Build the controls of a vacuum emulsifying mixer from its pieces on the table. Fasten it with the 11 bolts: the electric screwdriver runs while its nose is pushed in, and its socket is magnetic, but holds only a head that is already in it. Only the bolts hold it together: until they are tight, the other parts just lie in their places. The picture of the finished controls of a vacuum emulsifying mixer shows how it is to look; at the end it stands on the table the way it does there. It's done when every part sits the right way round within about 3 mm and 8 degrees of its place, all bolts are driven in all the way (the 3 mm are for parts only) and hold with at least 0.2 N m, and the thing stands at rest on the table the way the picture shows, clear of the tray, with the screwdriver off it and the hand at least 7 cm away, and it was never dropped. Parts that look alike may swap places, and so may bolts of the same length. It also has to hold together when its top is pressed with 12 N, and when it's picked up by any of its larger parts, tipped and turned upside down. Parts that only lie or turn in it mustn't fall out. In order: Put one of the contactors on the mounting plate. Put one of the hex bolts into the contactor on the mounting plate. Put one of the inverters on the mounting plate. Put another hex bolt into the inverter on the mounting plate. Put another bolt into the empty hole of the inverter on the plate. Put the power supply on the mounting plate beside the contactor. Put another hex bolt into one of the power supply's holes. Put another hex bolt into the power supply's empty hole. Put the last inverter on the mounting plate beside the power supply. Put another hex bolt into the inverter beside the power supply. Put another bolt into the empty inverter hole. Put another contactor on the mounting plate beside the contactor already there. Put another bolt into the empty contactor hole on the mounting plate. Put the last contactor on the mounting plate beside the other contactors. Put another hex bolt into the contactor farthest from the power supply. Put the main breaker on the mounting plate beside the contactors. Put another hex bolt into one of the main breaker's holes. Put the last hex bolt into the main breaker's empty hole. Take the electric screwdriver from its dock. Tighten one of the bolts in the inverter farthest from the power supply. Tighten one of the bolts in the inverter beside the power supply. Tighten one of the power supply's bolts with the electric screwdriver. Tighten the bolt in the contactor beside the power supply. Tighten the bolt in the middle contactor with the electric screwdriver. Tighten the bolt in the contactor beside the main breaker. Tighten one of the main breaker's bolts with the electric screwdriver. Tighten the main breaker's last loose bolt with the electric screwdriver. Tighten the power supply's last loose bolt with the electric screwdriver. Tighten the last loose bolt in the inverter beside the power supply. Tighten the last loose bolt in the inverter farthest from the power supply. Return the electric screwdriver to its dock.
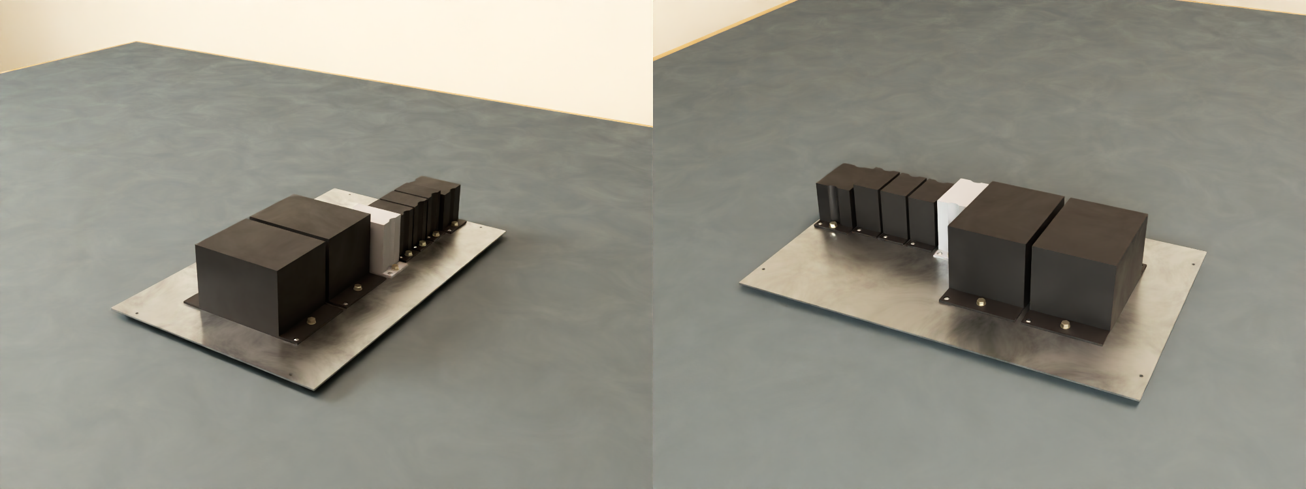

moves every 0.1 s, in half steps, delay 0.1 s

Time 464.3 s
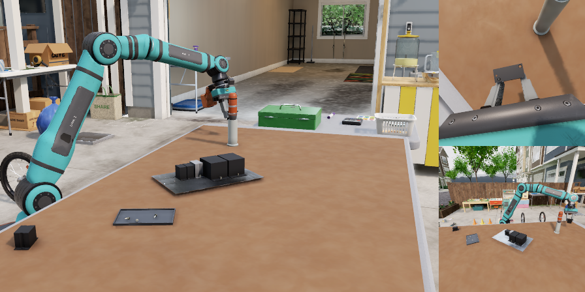C514 R506595759521596479428501430034

R407454453534500533500
R406460449534500533500
R407464447534498533500
R408468444534500533500
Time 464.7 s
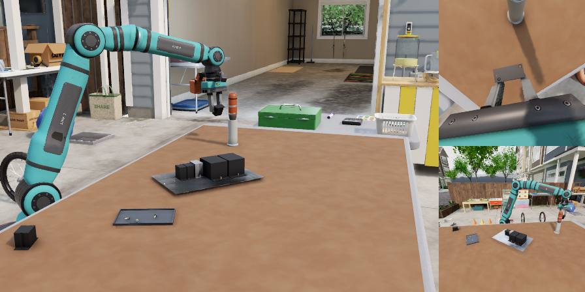C514 R489588750501600500429501430034

R407472442534500533500
R407474438532500534500
R408476435532498534500
R409480433532498534500
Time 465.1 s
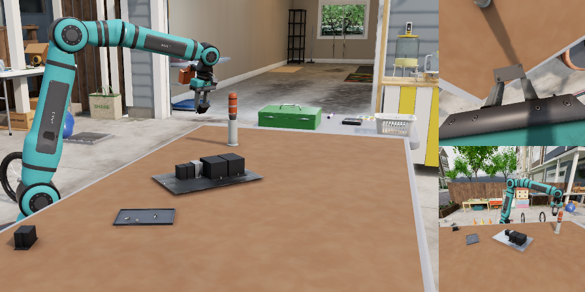C514 R471583738479595523429501430034

R409484433532498534500
R413490431532500534500
R415496430532498534500
R426514430532498534500
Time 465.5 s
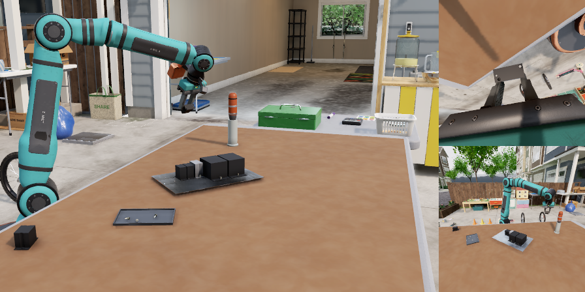C514 R458581727462584539429501430034

R437534436532498534500
R473556464532500534500
R510570493532498534500
R542578521529498531500
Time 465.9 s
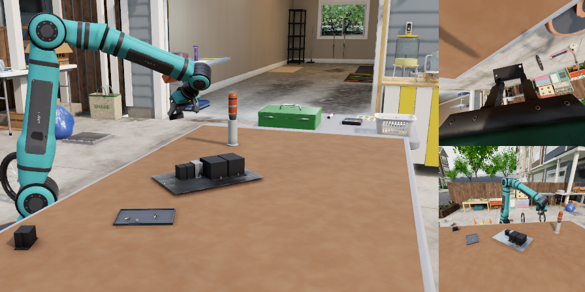C514 R453592721445562555430501429034

R555578531526498526500
R550574529519500518500
R539568520
R525556511
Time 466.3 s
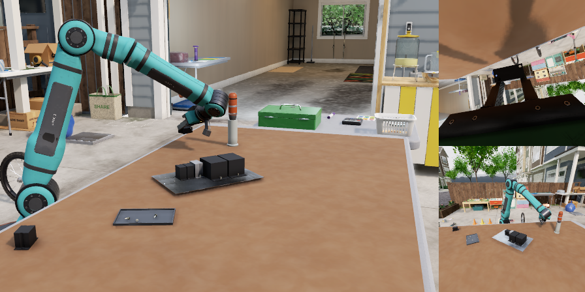C514 R461604725438550561430500429034

R513542505
R505524502500500500500
R500510500
hold
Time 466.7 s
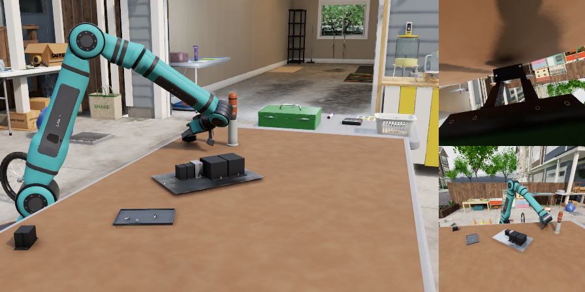C514 R463610726438550561430500429034

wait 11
R499498498
R499506498
R499512498
R499516498
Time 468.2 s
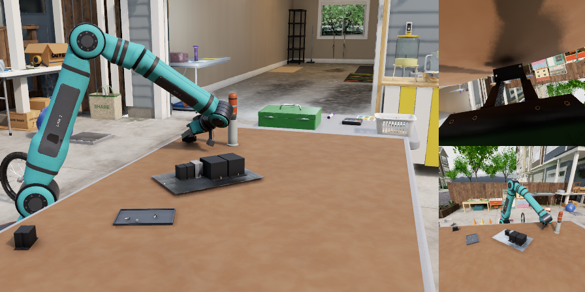C514 R463611726438550561430500429034

R498512496
R497508497
R497504499
hold
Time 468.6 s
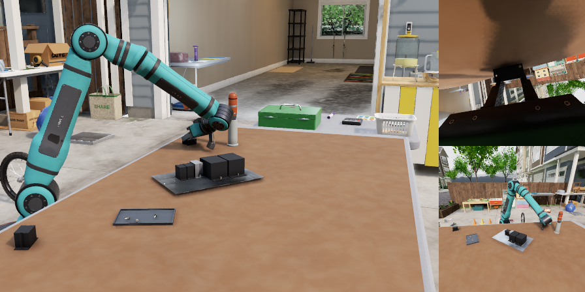C514 R463614726438550561430501429034

hold
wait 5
R497500499500500500517
hold
hold
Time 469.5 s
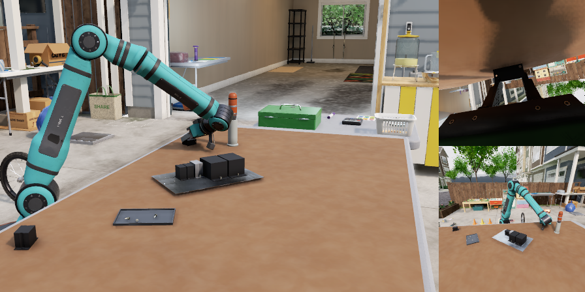C514 R463614726438550561430500429051

hold
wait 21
R506492493
R517484484
R526478474
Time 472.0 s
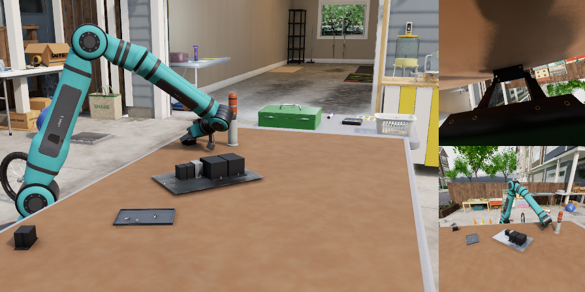C514 R464614725438550561430500429051

R530474469
R526474474499506498500
R521476482495516493500
R510482493492526491500
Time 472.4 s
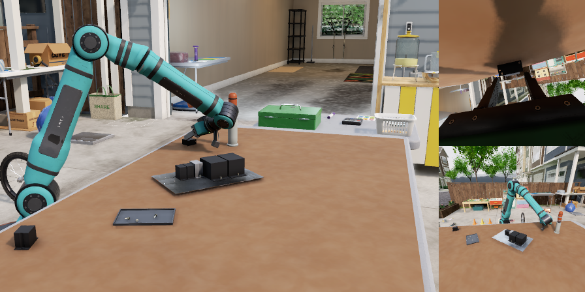C514 R470609720441551563427501431051

R503488503487532490505
R500494509484536489500
R498498510484538488500
R497498508482540488497
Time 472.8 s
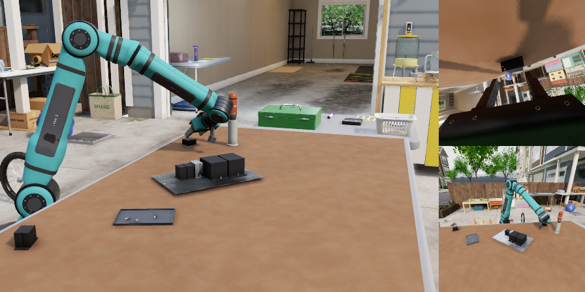C514 R470608722459560568415500448056

R497498508483542490500
R497498508483542492500
R495498509483542492500
R496498506482542495500
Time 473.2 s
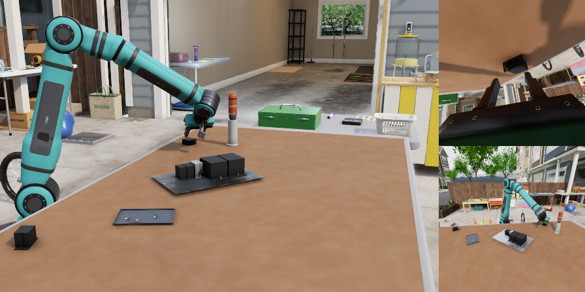C514 R470608723477568569405500469053

R495498504482542495500
R495498504483542496500
R495496504484542498500
R495496504485542500500
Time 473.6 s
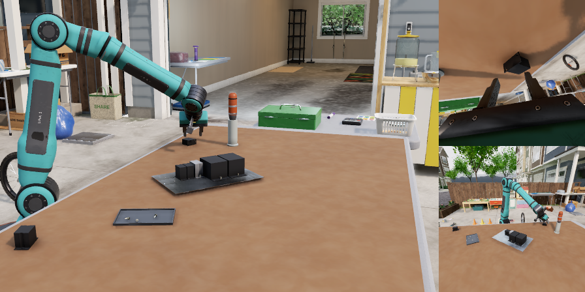C514 R470609724496576565400500495053

R495496504485544500500
R494498507487544499500
R494498507487544501500
R493498505490544502500
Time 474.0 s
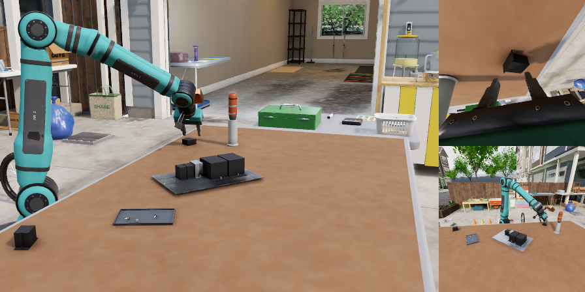C514 R469609725513582556402500522053

R493496503490544502500
R493496503492544501500
R492496506495544502500
R492496506496544502500
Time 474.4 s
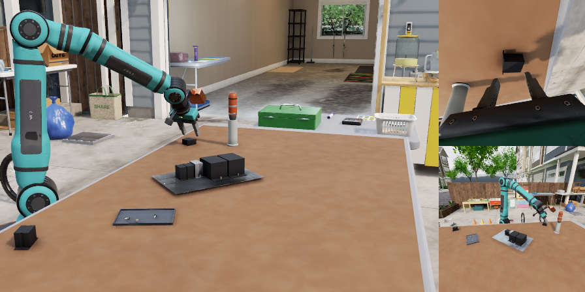C514 R468609726525585546412500548053

R492494506496544502500
R491494504498544501500
R492494506500544500500
R491496504501544497500
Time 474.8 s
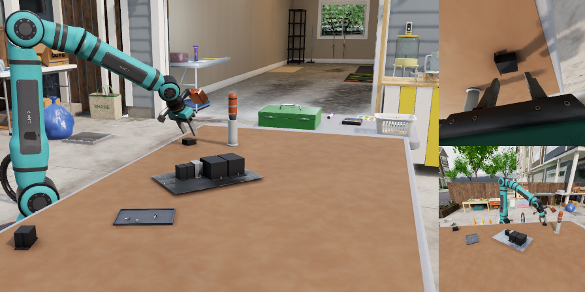C514 R467608727535586536429499570053

R492496506501542497500
R492496506503540497500
R492494506502538495500
R491494504502538495500
